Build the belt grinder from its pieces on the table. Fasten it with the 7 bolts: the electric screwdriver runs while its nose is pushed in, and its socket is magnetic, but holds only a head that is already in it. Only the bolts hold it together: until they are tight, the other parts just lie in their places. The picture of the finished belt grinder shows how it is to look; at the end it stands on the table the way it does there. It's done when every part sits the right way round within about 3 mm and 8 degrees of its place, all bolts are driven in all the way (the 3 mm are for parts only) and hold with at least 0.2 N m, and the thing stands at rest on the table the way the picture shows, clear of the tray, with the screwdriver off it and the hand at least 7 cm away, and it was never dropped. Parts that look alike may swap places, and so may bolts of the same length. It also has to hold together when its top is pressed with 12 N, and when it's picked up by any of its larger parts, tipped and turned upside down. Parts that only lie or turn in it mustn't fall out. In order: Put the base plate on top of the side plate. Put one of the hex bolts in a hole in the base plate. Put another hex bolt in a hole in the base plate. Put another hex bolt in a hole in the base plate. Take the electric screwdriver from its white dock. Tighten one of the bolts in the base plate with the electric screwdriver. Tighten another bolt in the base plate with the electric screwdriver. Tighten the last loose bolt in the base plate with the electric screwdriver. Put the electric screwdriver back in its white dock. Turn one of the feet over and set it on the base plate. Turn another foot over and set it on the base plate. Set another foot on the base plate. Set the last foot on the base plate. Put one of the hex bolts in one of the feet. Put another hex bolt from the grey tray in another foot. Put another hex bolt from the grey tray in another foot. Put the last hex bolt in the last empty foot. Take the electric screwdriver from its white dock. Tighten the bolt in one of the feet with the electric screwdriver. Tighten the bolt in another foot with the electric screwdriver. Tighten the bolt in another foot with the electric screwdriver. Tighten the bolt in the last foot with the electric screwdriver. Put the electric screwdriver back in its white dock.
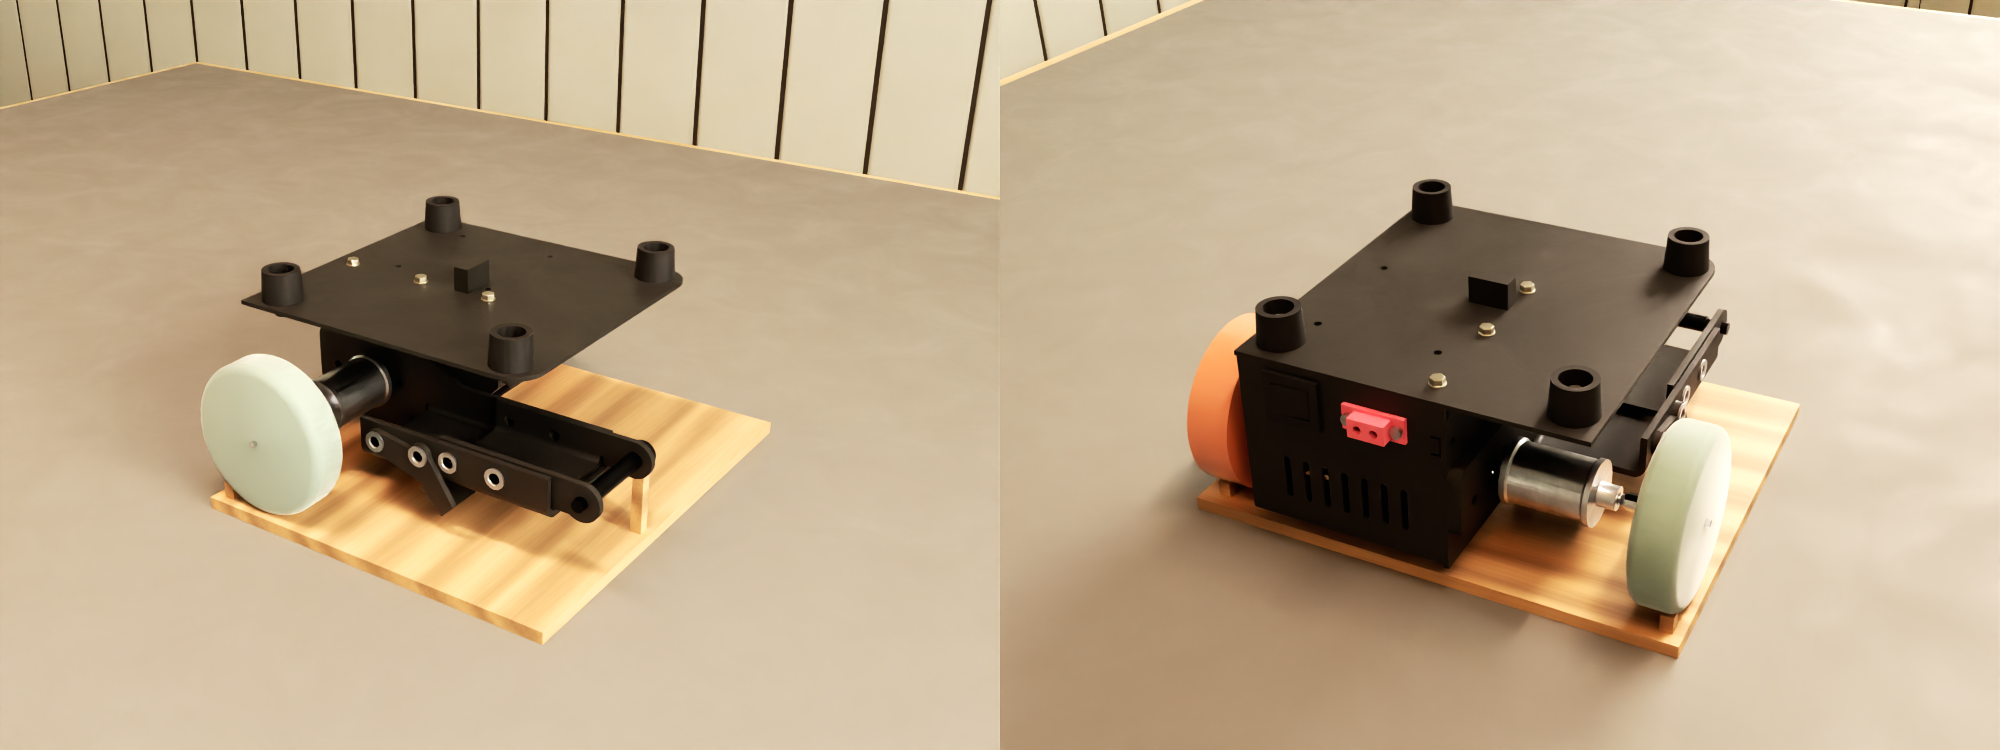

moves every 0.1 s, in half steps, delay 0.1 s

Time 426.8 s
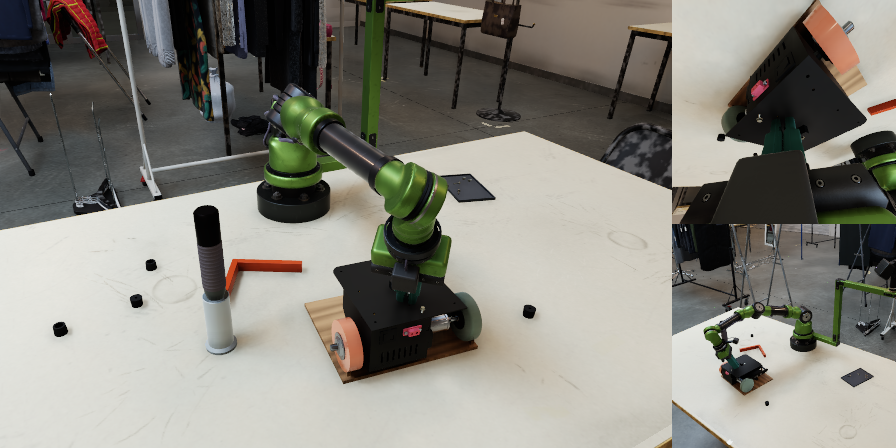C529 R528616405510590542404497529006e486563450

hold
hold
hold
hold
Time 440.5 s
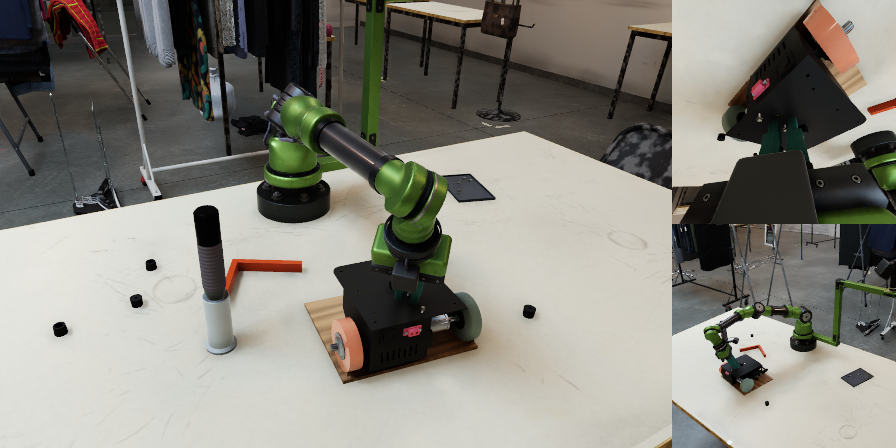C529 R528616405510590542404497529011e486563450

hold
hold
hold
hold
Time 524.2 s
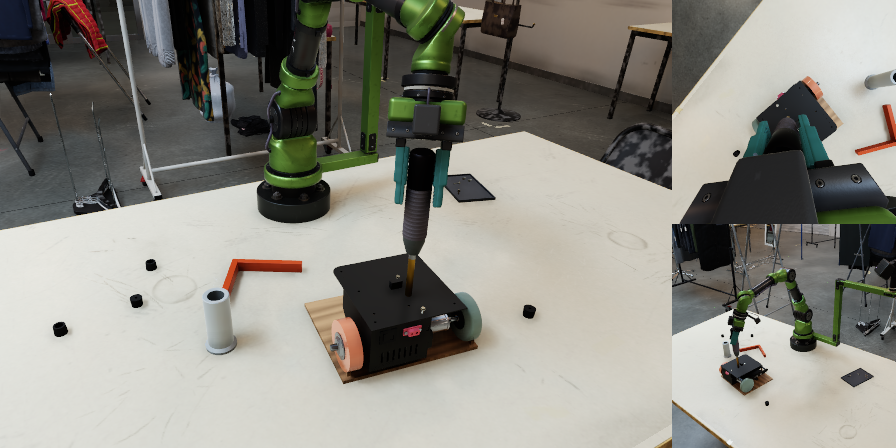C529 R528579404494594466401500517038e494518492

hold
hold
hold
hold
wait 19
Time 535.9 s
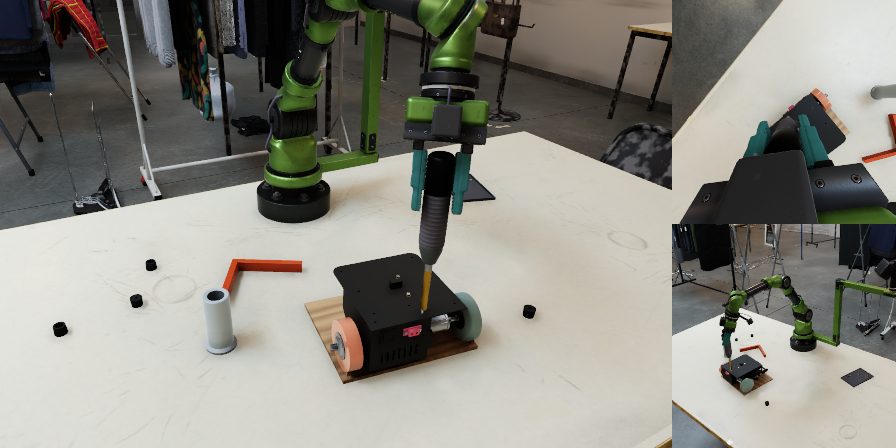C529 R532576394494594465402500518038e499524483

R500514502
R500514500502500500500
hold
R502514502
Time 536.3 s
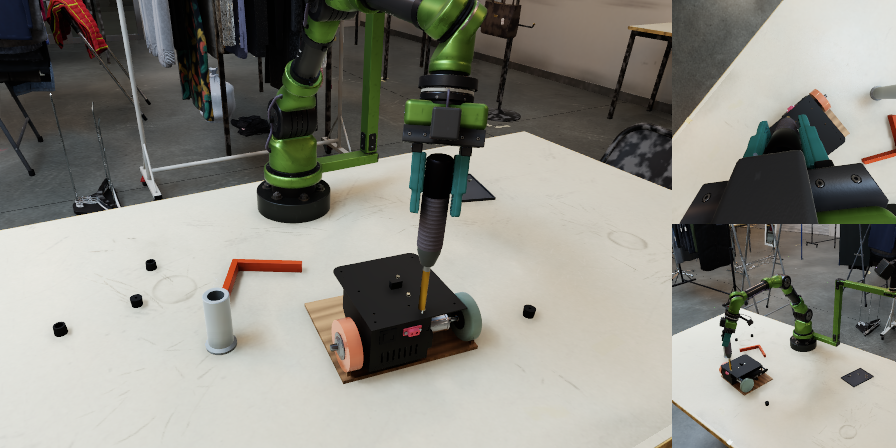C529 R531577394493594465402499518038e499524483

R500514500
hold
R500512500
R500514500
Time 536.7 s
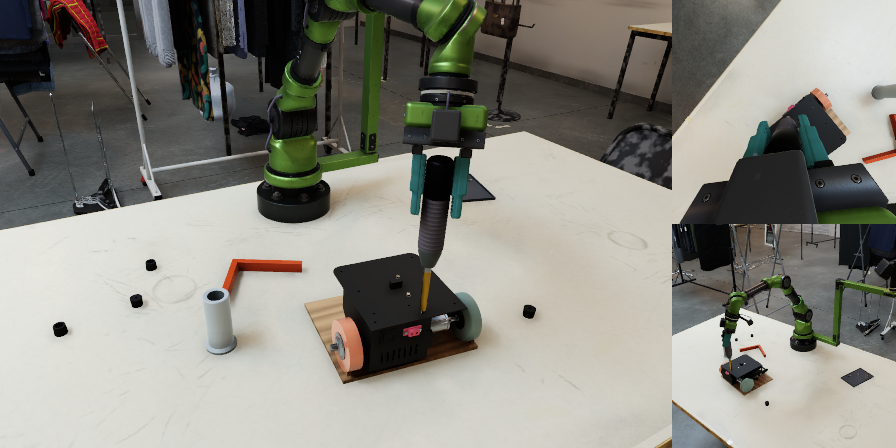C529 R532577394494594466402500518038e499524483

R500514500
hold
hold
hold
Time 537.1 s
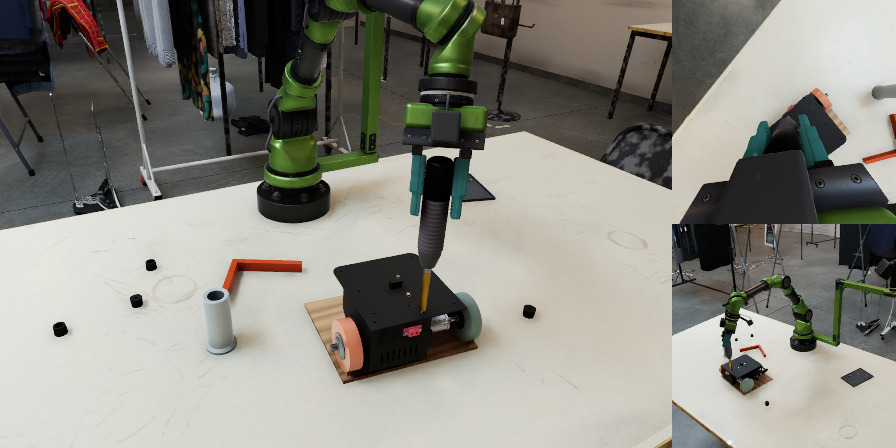C529 R531578394494594466402500518038e499524483

R500514500
hold
R500516500
hold
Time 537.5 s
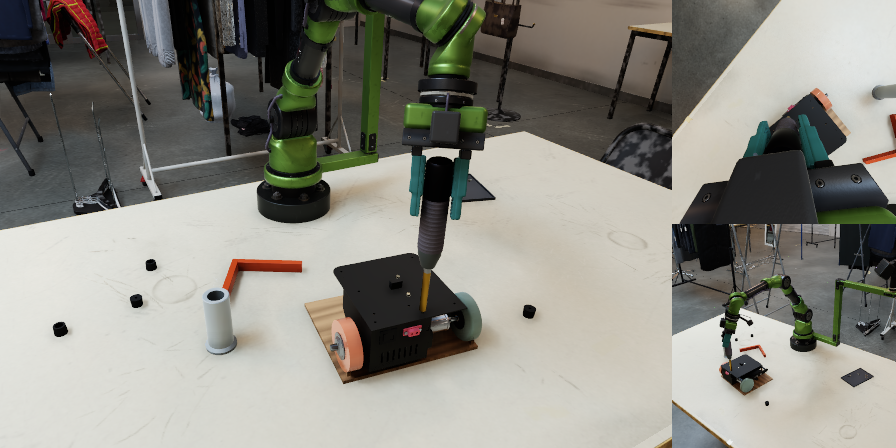C529 R531578394494594466402500518038e499524483

hold
R500516500
hold
hold
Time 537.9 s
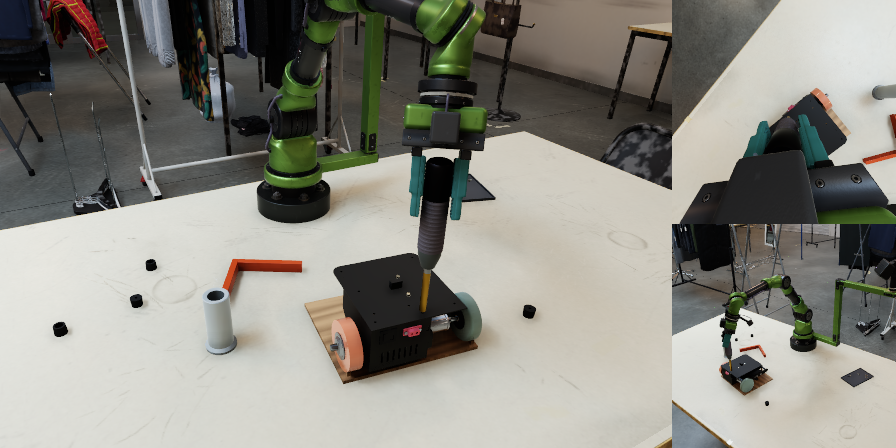C529 R531578394494594466402500518038e499524483

hold
R500516500
hold
hold
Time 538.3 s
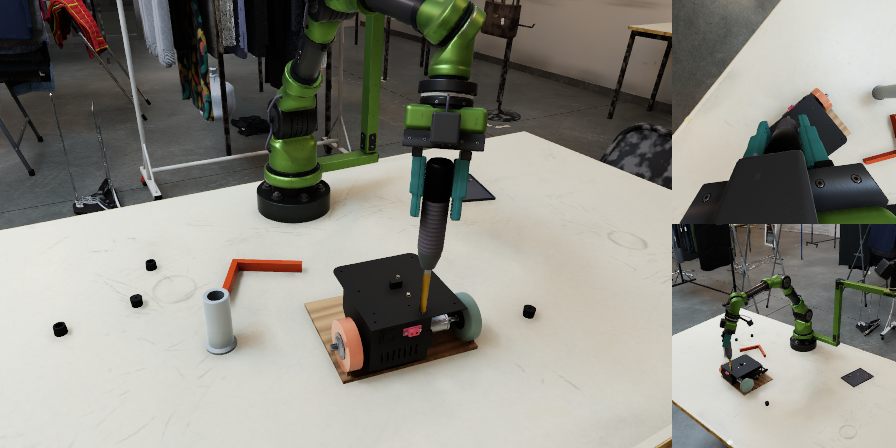C529 R532578394494594465402500518038e499524483

hold
R500516500
hold
R500516500
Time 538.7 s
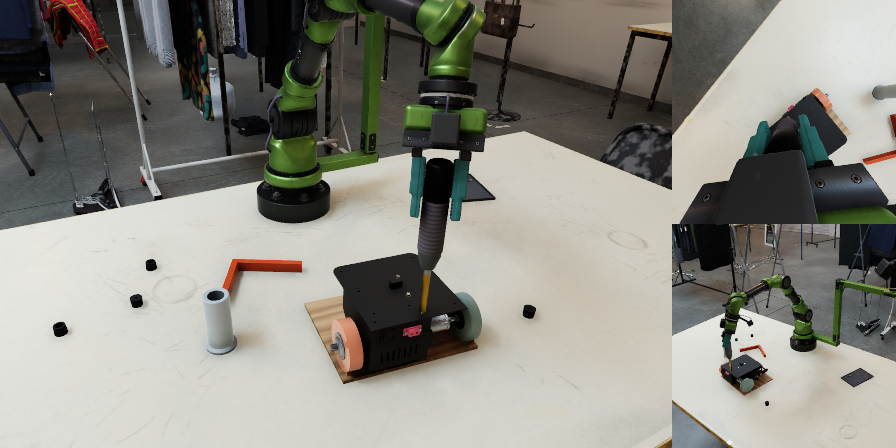C529 R532578394494594465402500518038e499524483

hold
hold
hold
hold
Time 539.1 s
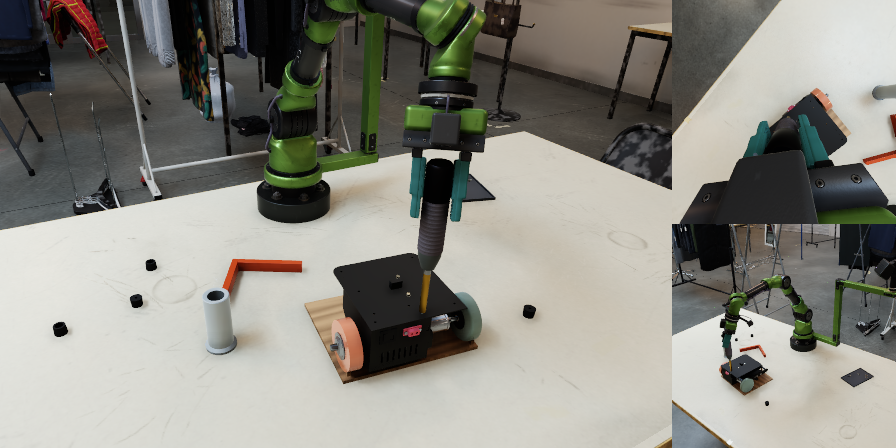C529 R531578394494594466402500518038e499524483

hold
hold
R500516502
hold
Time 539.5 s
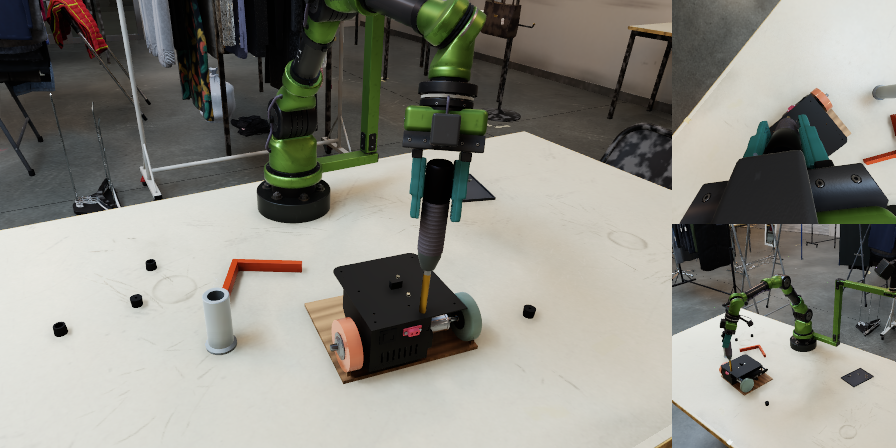C529 R532579394494594465402500518038e499524483

hold
hold
R500516500
hold
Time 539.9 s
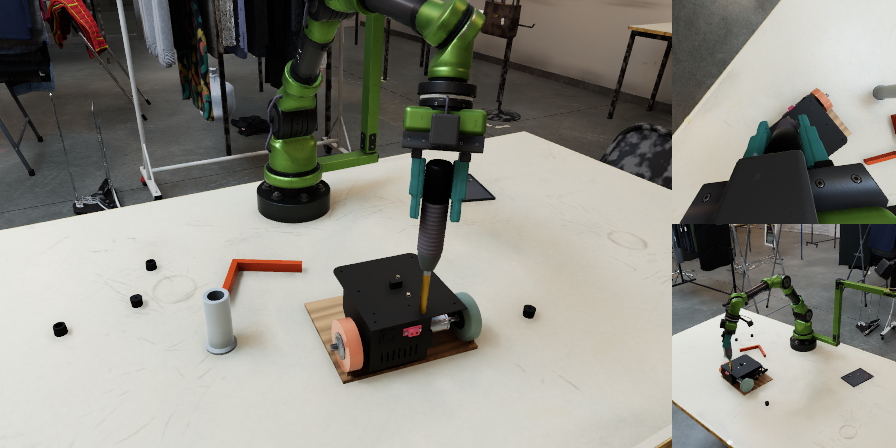C529 R532579394494594465402500518038e499524483

hold
hold
R500516500
hold
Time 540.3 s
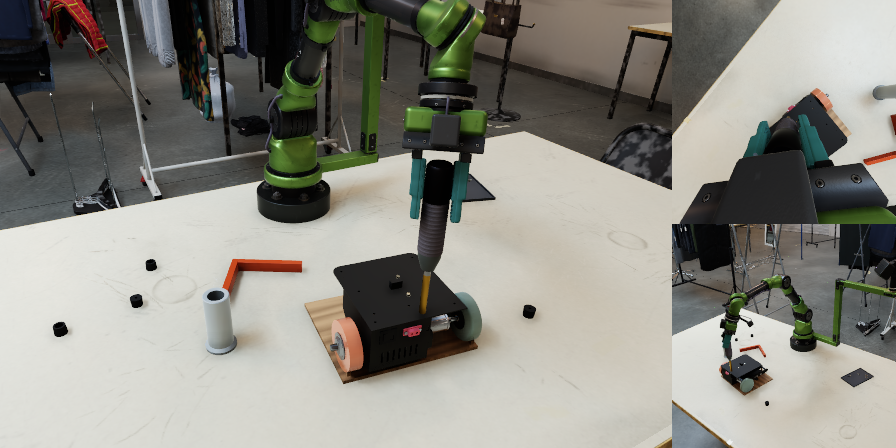C529 R531579394494594465402500518038e499524483

hold
hold
hold
Re526502510
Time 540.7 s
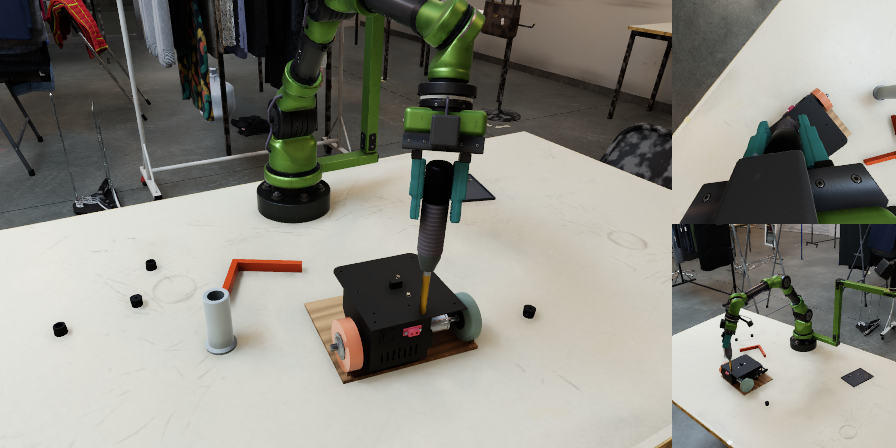C529 R531579394494594465402500518038e499524483

hold
hold
hold
hold
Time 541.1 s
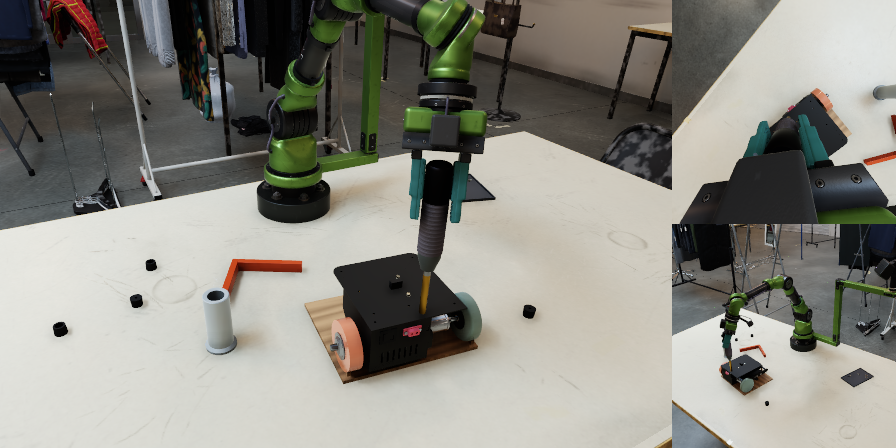C529 R531579394494594465402501518038e502524485

hold
hold
hold
hold
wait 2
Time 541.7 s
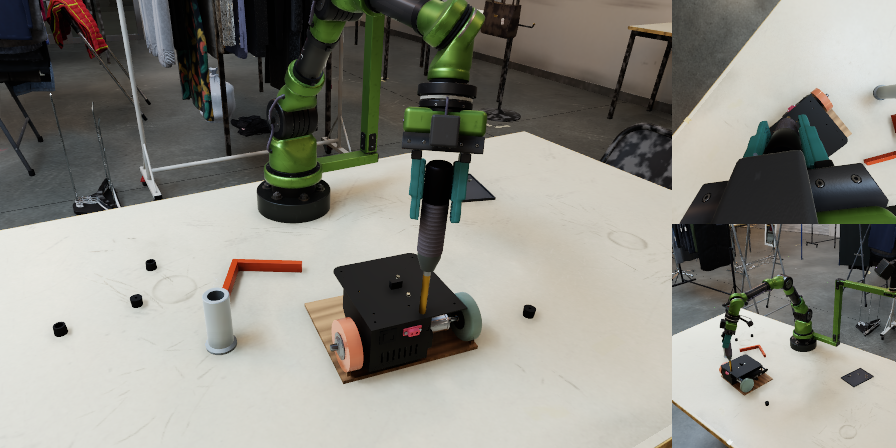C529 R531579394494594465402501518038e502524485

hold
hold
hold
hold
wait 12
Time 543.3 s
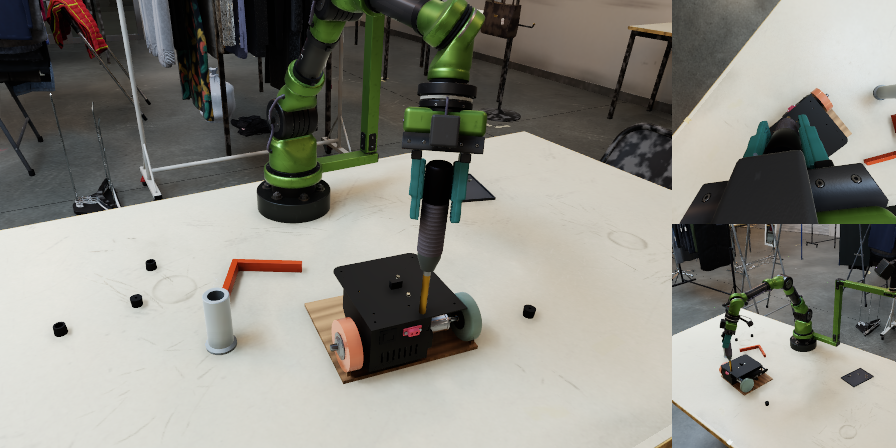C529 R531579394494594465402501518038e502524485

hold
hold
hold
hold
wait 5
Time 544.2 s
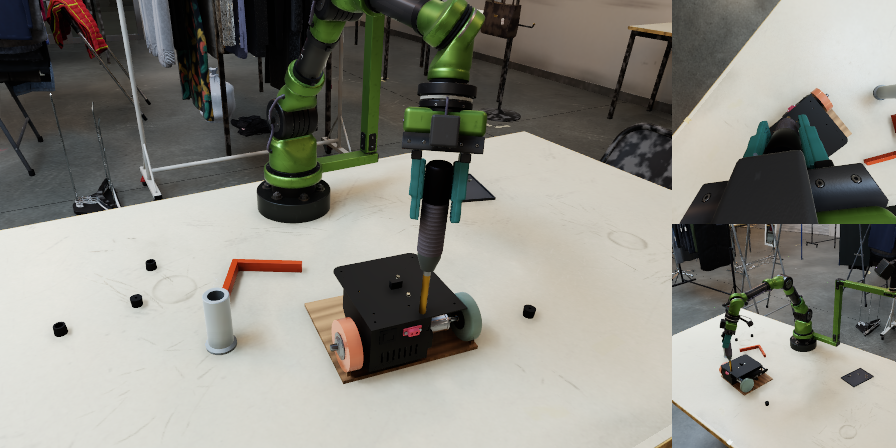C529 R531579394494594465402501518038e502524485

hold
hold
hold
hold
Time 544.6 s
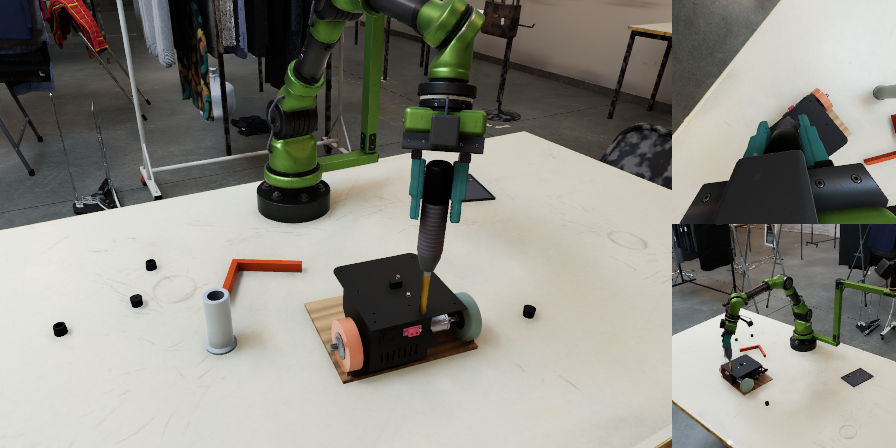C529 R531579394494594465402501518038e502524485

hold
hold
hold
hold
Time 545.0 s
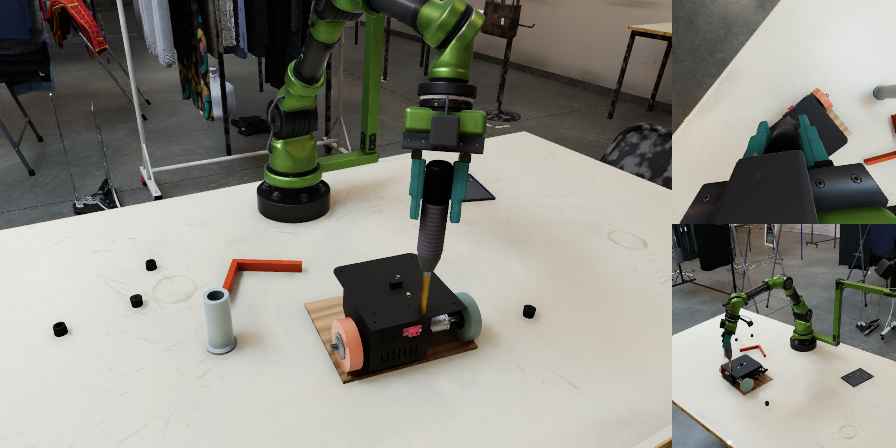C529 R531579394494594465402501518038e502524485

hold
hold
hold
hold
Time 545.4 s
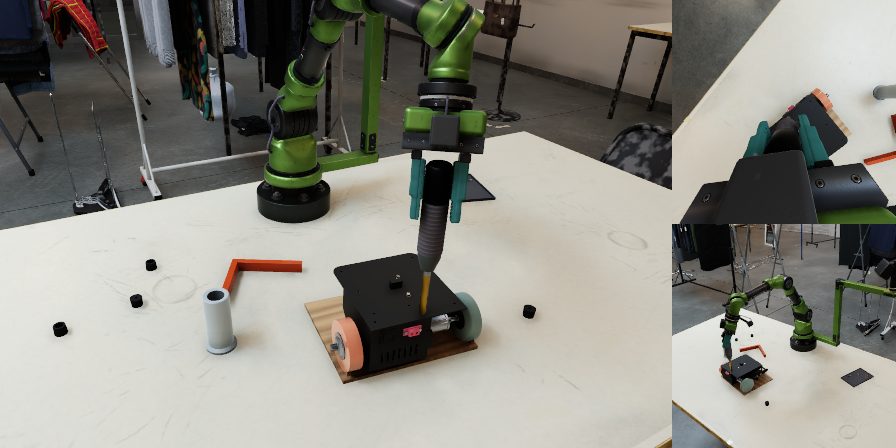C529 R531579394494594465402501518038e502524485

hold
hold
hold
hold
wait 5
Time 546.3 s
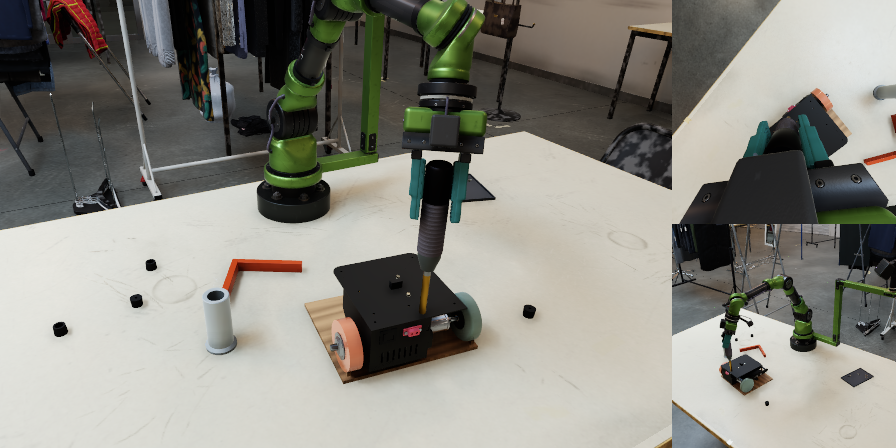C529 R531579394494594465402501518038e502524485

hold
hold
hold
hold
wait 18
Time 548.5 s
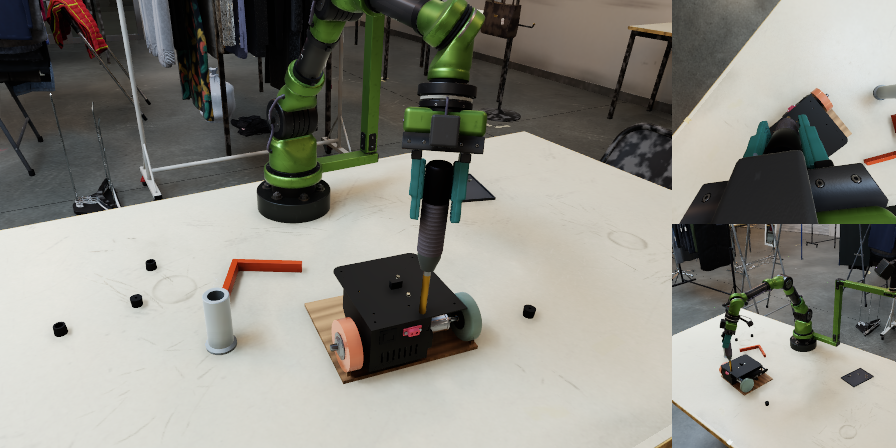C529 R531579394494594465402501518038e502524485

hold
hold
hold
hold
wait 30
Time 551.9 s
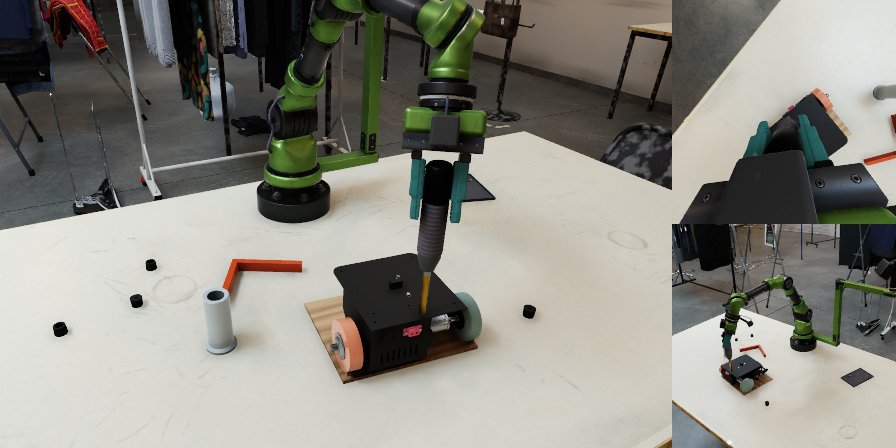C529 R531579394494594465402501518038e502524485

hold
hold
hold
hold
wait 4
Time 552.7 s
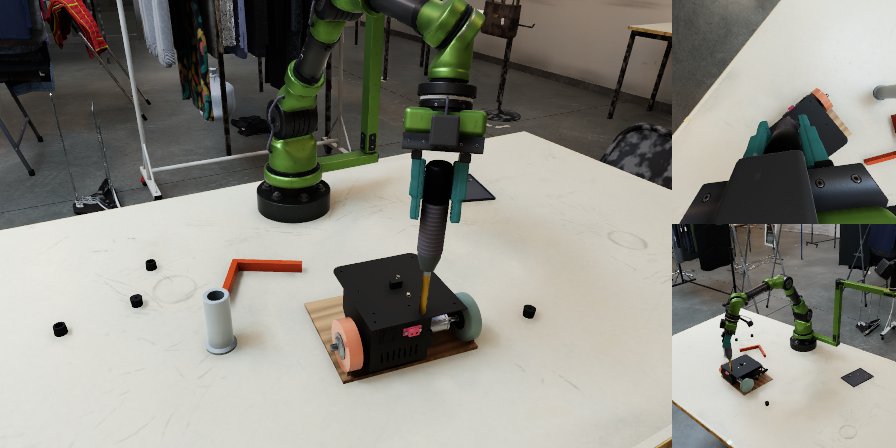C529 R531579394494594465402501518038e502524485

hold
hold
hold
hold
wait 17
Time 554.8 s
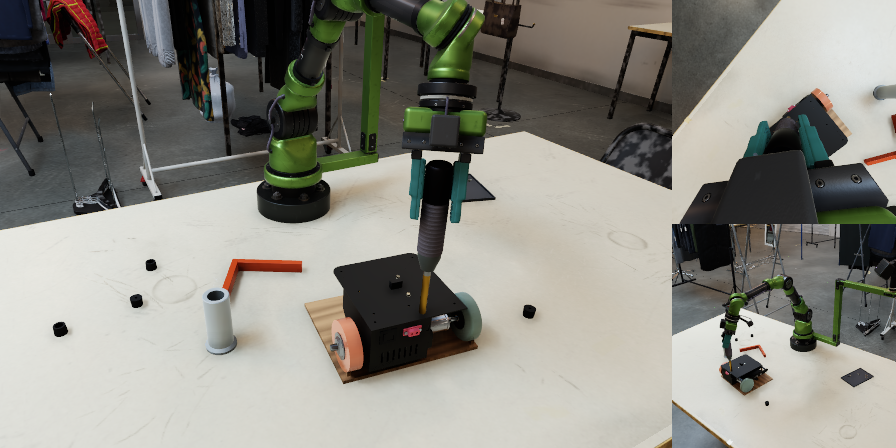C529 R531579394494594465402501518038e502524485

hold
hold
hold
hold
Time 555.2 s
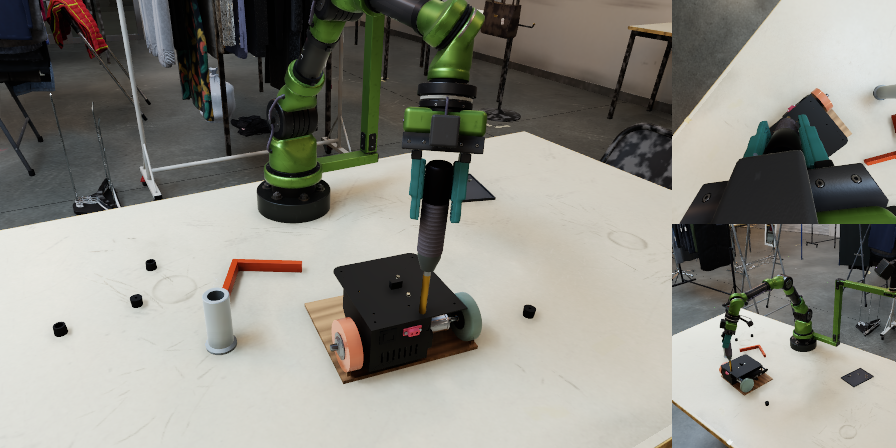C529 R531579394494594465402501518038e502524485

hold
hold
hold
hold
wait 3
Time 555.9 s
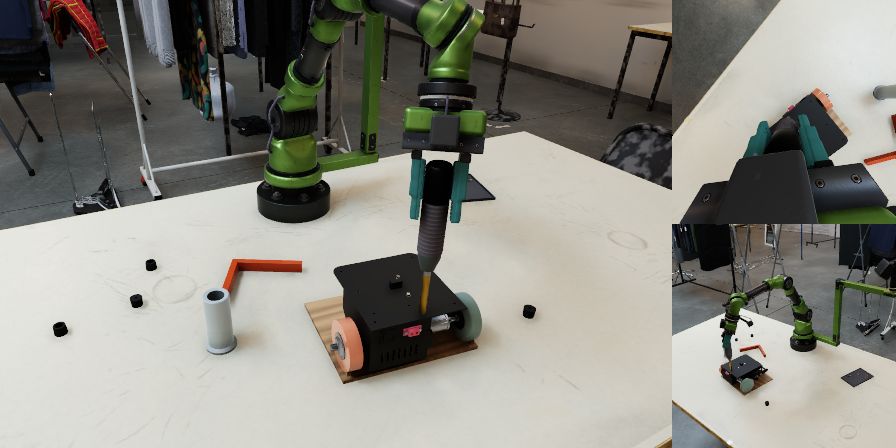C529 R531579394494594465402501518038e502524485

hold
hold
hold
hold
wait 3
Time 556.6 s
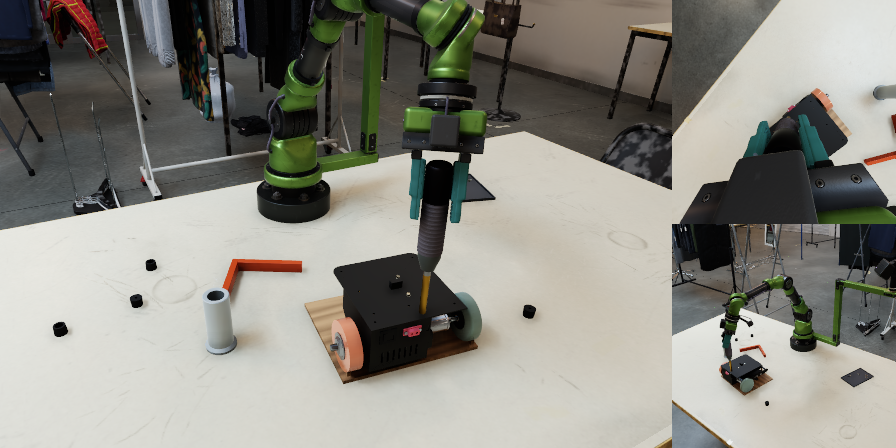C529 R531579394494594465402501518038e502524485

hold
hold
hold
hold
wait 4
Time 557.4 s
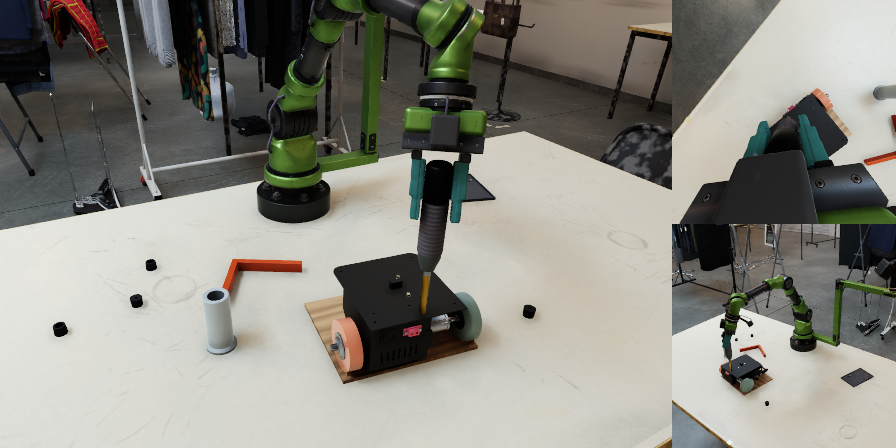C529 R531579394494594465402501518038e502524485

hold
hold
hold
hold
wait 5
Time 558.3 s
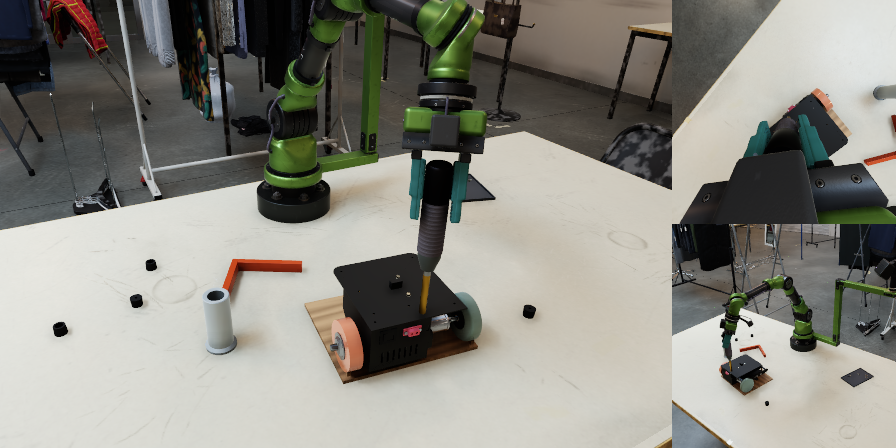C529 R531579394494594465402501518038e502524485

hold
hold
hold
hold
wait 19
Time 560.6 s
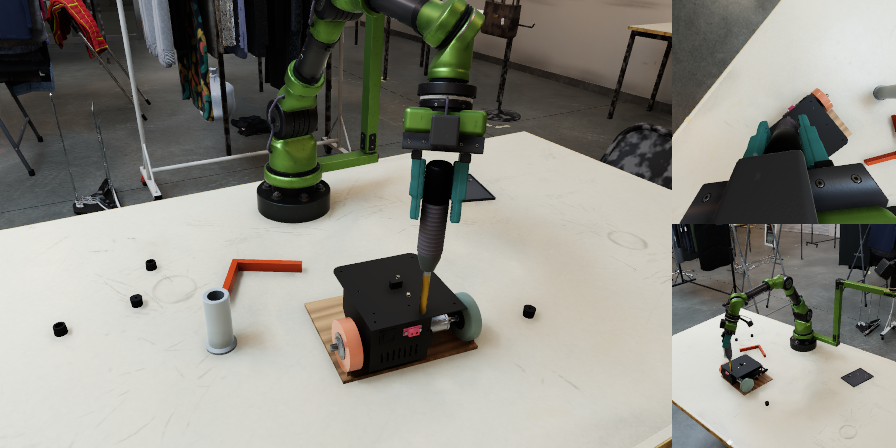C529 R531579394494594465402501518038e502524485

hold
hold
hold
hold
hold
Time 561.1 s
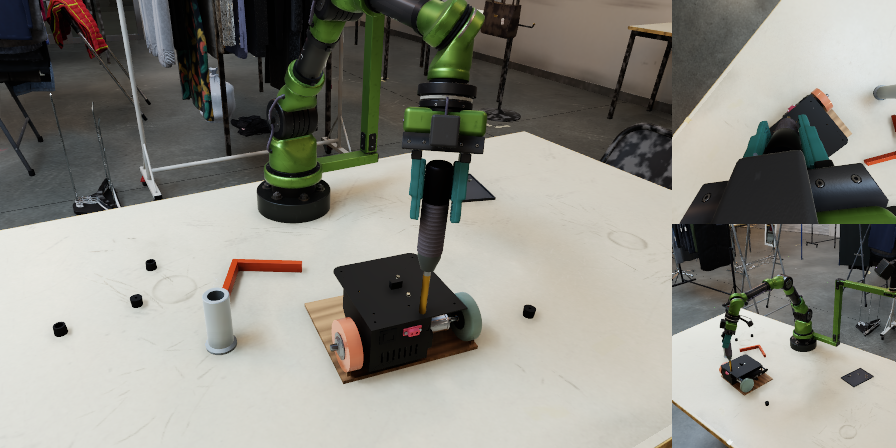C529 R531579394494594465402501518038e502524485

hold
hold
hold
hold
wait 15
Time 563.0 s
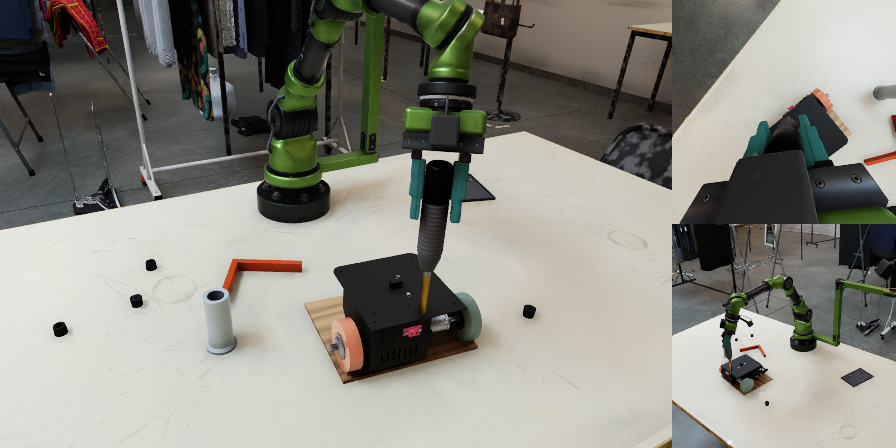C529 R531579394494594465402501518038e502524485

hold
hold
hold
hold
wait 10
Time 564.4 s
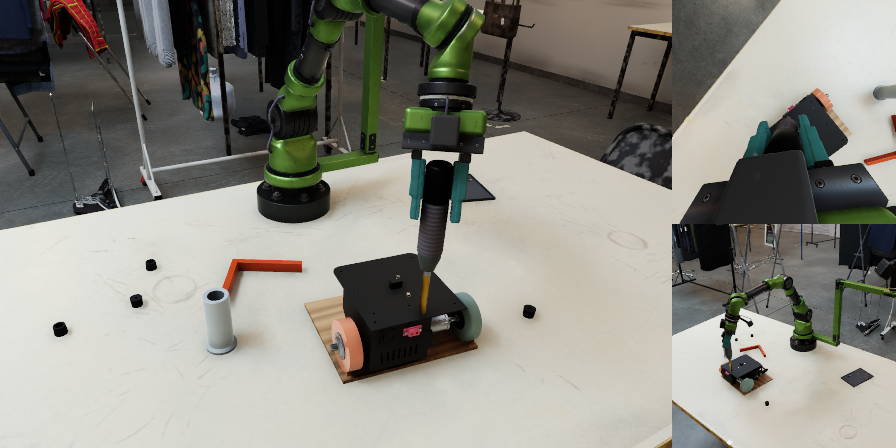C529 R531579394494594465402501518038e502524485

hold
hold
hold
hold
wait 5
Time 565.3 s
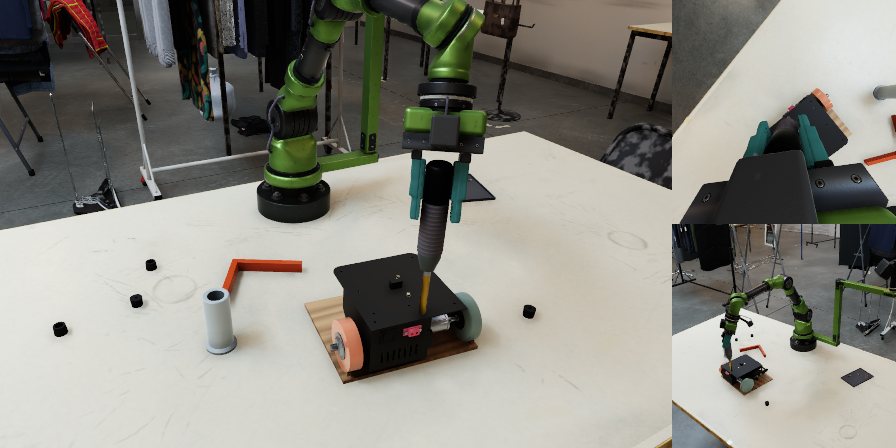C529 R531579394494594465402501518038e502524485

hold
hold
hold
hold
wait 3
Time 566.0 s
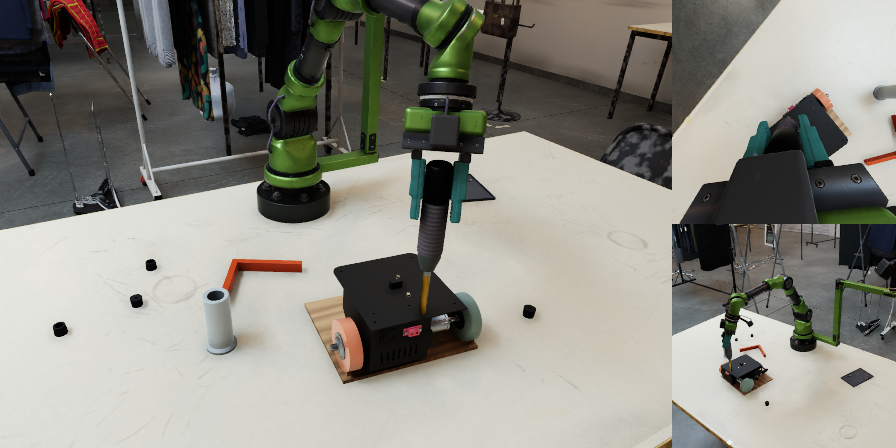C529 R531579394494594465402501518038e502524485

hold
hold
hold
hold
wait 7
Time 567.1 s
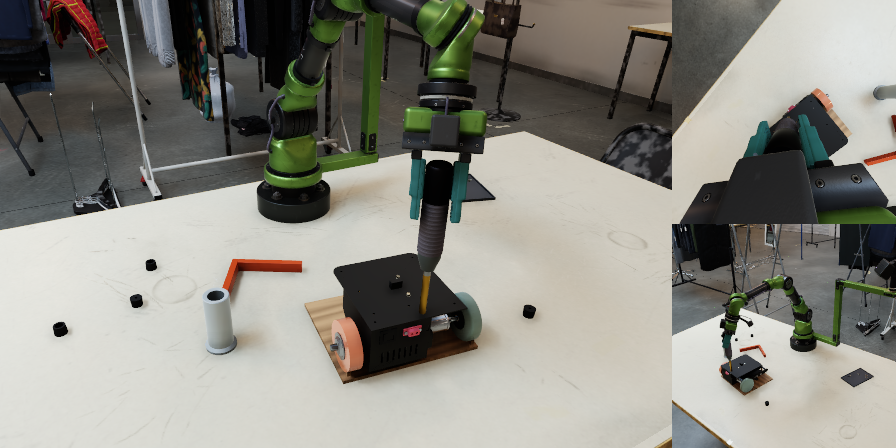C529 R531579394494594465402501518038e502524485

hold
hold
hold
hold
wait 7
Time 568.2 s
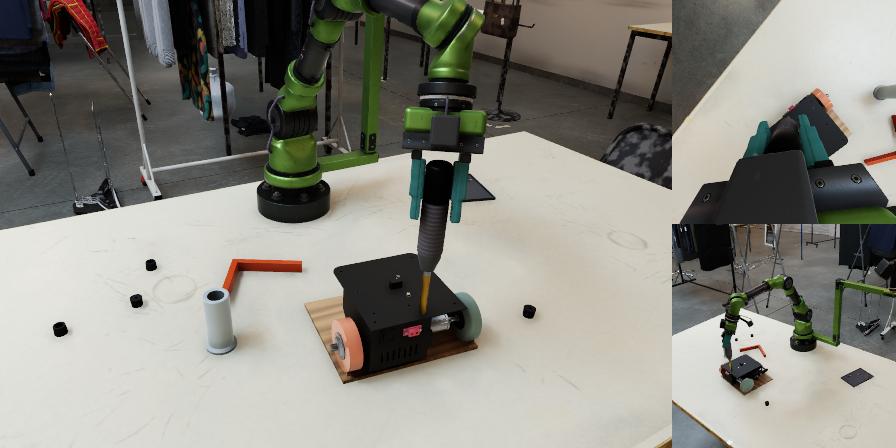C529 R531579394494594465402501518038e502524485

hold
hold
hold
hold
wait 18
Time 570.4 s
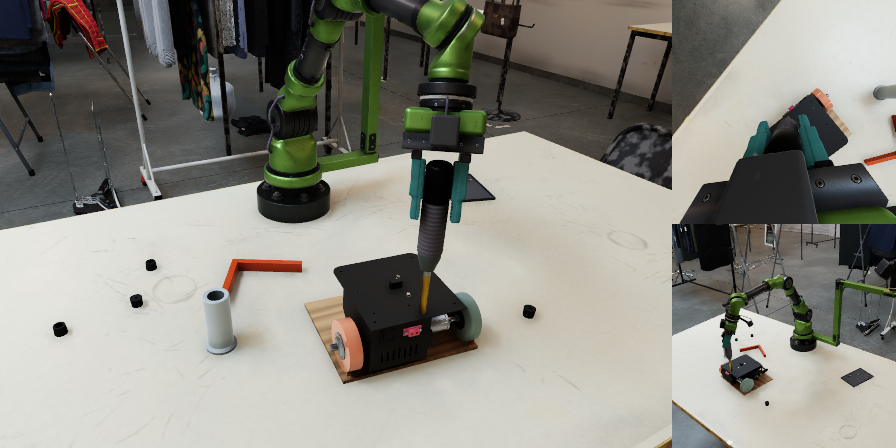C529 R532579394494594465402501518038e502524485

hold
hold
hold
hold
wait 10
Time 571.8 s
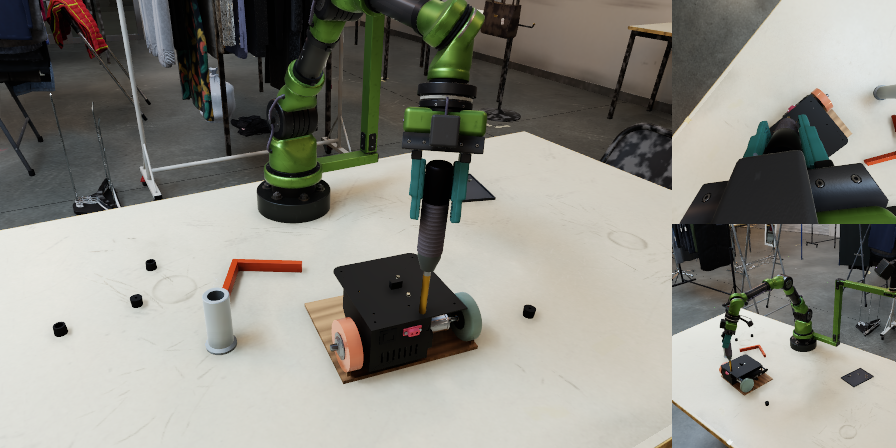C529 R532579394494594465402501518038e502524485

hold
hold
hold
hold
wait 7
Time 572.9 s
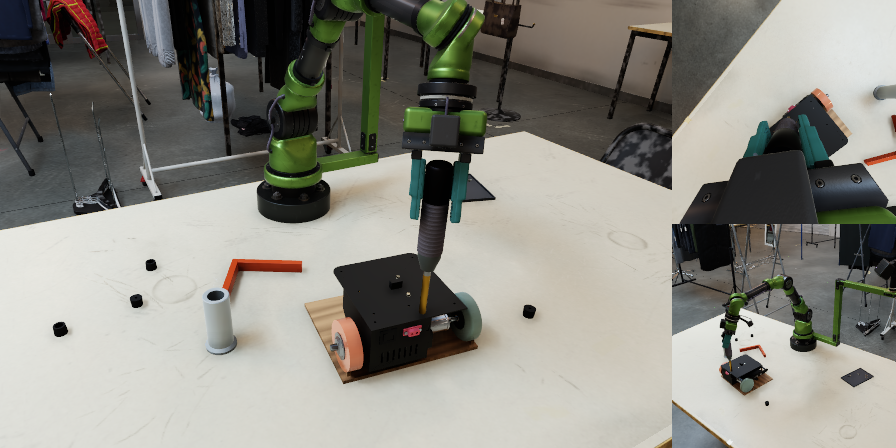C529 R532579394494594465402501518038e502524485

hold
hold
hold
hold
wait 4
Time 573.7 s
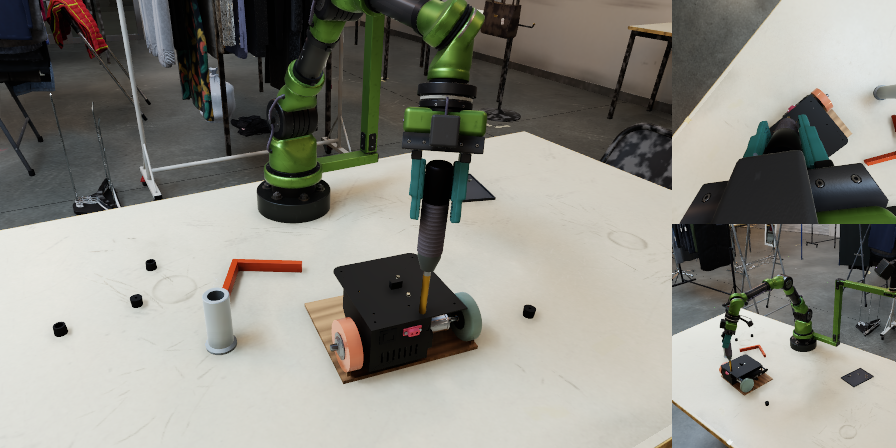C529 R532579394494594465402501518038e502524485

hold
hold
hold
hold
hold
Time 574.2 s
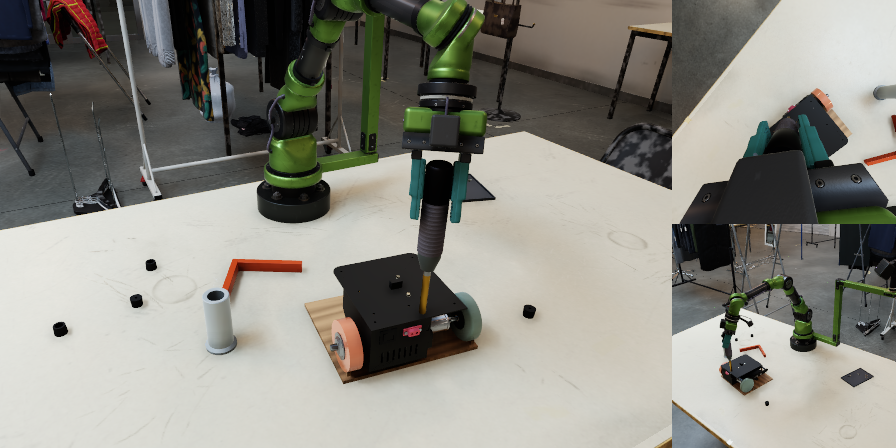C529 R532579394494594465402501518038e502524485

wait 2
R500512502
R500508502
R500500502
R498490502
R495476509
R491458520500500500500
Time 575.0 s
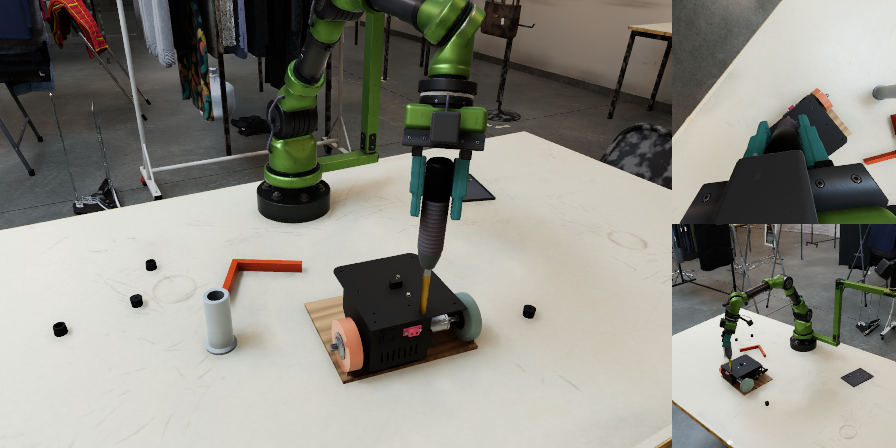C529 R531578394494594465402501518038e502524485

R485454535
R481462547
R477474562
R474486571
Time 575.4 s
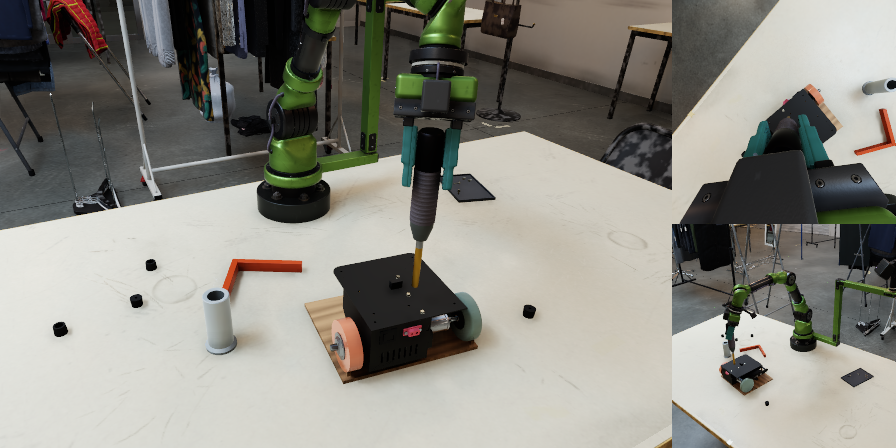C529 R529570399494594465402501518038e498519491

R474498569
R474506558502500502500
R482506543
R492502527
